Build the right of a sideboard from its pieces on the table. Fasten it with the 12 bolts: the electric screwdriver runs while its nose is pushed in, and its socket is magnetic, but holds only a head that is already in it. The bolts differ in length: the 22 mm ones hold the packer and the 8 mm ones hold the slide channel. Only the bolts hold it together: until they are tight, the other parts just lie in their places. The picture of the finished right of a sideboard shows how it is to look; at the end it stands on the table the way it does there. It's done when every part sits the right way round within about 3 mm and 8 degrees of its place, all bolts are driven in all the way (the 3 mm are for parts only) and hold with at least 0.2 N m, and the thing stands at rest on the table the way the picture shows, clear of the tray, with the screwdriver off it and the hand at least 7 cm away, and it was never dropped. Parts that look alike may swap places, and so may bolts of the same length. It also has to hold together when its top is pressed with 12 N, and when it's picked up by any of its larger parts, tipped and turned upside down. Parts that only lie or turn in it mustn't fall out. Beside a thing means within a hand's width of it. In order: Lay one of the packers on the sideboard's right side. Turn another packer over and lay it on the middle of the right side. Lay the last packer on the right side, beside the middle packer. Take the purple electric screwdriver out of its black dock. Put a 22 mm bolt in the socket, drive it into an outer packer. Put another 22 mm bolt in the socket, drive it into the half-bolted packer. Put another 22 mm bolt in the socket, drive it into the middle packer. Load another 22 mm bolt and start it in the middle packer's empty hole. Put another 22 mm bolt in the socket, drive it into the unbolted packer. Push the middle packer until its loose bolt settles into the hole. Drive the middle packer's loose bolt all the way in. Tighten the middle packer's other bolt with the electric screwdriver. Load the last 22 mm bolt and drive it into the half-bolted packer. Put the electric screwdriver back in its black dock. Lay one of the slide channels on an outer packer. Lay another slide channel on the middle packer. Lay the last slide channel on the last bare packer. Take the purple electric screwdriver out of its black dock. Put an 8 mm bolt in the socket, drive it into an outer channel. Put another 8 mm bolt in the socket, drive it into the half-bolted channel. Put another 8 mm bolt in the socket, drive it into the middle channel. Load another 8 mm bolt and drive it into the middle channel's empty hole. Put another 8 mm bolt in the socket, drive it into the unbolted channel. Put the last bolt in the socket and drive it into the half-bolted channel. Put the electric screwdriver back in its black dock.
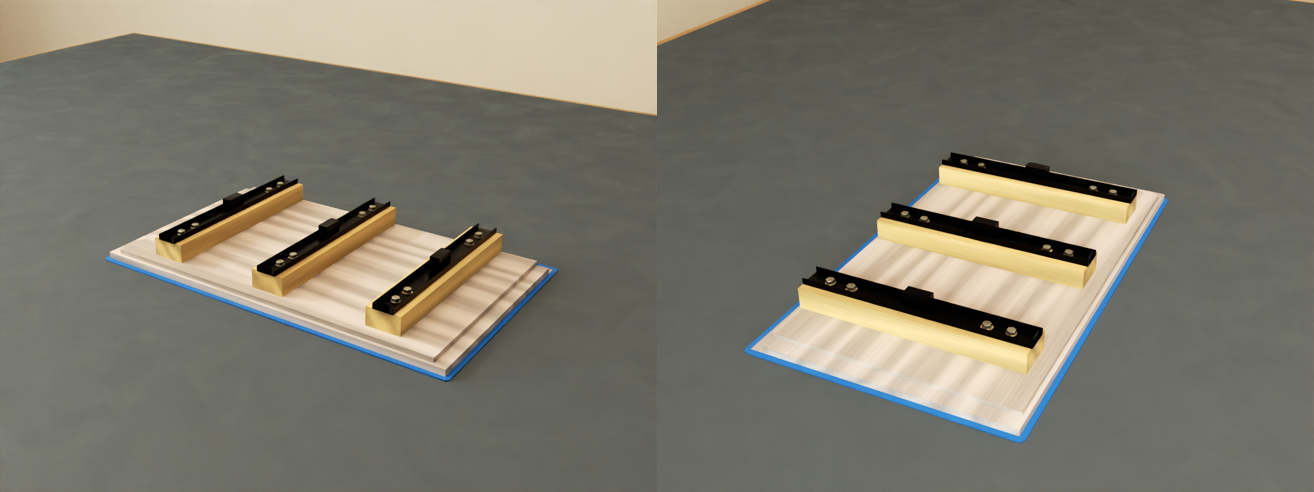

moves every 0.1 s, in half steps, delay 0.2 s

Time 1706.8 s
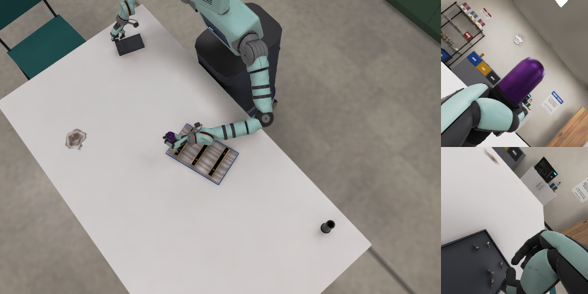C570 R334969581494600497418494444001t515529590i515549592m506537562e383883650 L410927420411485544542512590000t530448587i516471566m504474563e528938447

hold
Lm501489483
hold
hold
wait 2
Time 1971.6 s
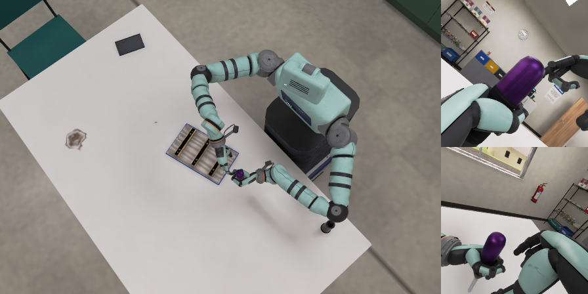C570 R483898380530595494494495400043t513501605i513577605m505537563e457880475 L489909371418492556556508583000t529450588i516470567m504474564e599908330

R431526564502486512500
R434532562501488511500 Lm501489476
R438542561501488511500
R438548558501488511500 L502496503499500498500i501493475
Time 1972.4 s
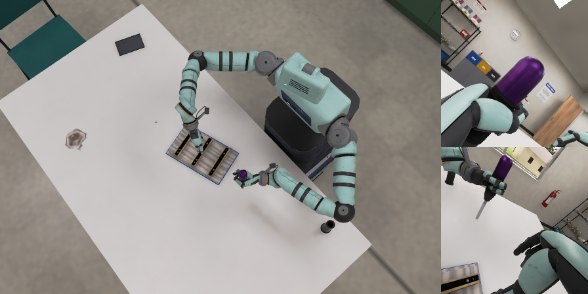C570 R454917406514599499515496401043t513501605i513577605m505537563e453893499 L490908370419492559558510581000t529450588i516471567m505474564e601907330

R451566548501490511500
R453572547501490511500
R450572546500490509500
R452570545500490509500
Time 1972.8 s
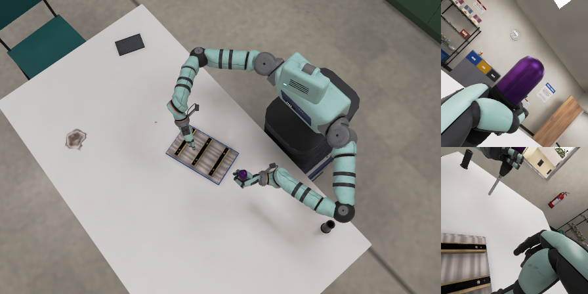C570 R442933417506600500523498403043t513501605i513577605m505537563e454900507 L490908370419492559558510581000t530449588i517471567m505474564e601907330

R462556538500492509500
R472536527501496506500 Lt499489493
R486518515500498504500
hold
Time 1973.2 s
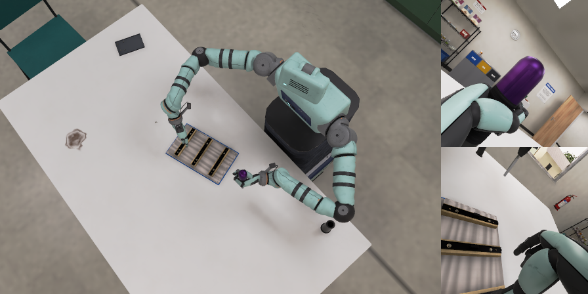C570 R432946425501600500529500404043t513501605i513577605m505537563e456906511 L490908370419492559558510581000t530449588i517471567m505474564e601907330

hold
Lt498489494
hold
hold
B500494500
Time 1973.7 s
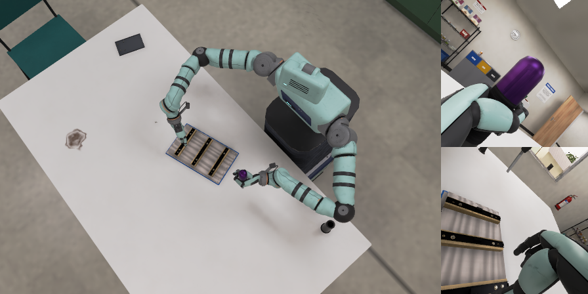C570 R431947426500600500529500404043t513501605i513577605m505537563e456906512 L490908370419492559558510581000t530450588i517471567m505474564e601907330

B500483500
B500469500
B500457500
R493500513499500498500 B501449500
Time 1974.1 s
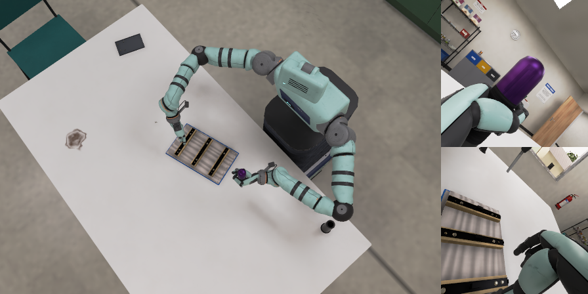C570 R428946430499600501529501404043t513501605i513577605m505537563e451906518 L487908374420491559558509581000t530450588i517471567m505474564e596907336

R498498505 B501443500
B500441500
Lm500489477 B500444500
L505494502 B500450500
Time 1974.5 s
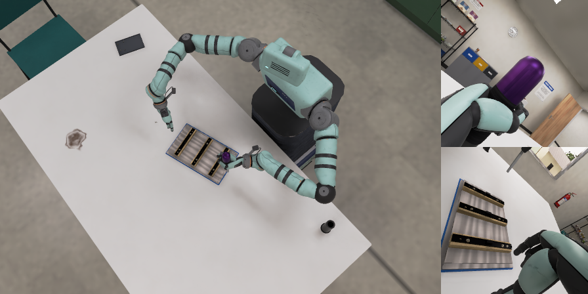C570 R412947447500600500529500404043t513501605i513577605m505537563e439906531 L471908392419492559558509581000t530450588i517471567m505474564e584907349

B500458499
Li500493475 B501469499
B501484500
Lt499488493
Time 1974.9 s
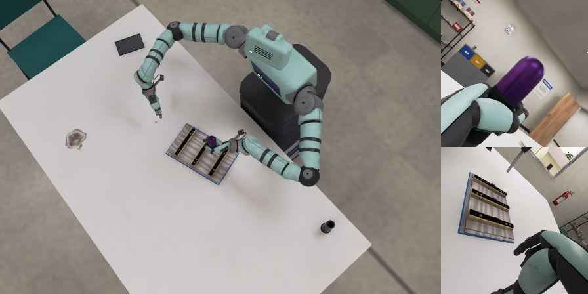C570 R398947465500600500529500404043t513501605i513577605m505537563e422906550 L456907410420492559558510581000t530450588i516471567m505474564e568907368

hold
hold
hold
hold
